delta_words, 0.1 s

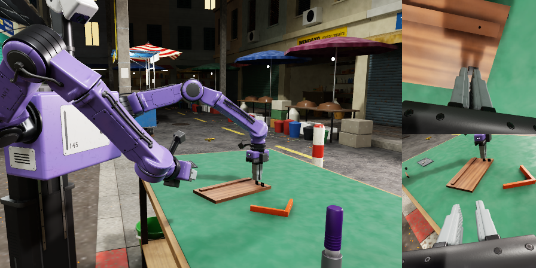R -40 259 891, 36 38 85, 92 2 -39, 25. L 246 395 1309, 0 100 0, 82 0 57, 8. Base. Camera 1203, 0 15 99, 100 0 0

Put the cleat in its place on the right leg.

R right 0 tipaway 0 L up 32 tipaway 0 open 1 B500500500
